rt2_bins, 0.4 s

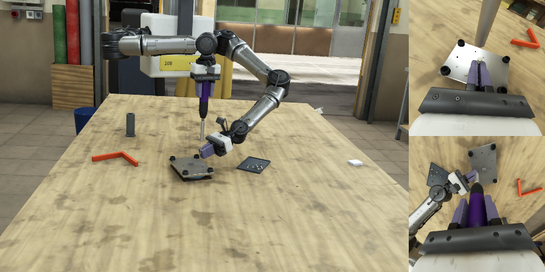R 562 -87 307, 0 1 -100, -5 -100 -1, 32. L 552 -70 76, 20 -92 -35, -98 -22 1, 3. Base. Camera 1943 -690 633, -87 39 -31, 39 92 6

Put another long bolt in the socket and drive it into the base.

0 125 128 119 128 128 128 255 128 128 128 128 128 128 255 128 128 128
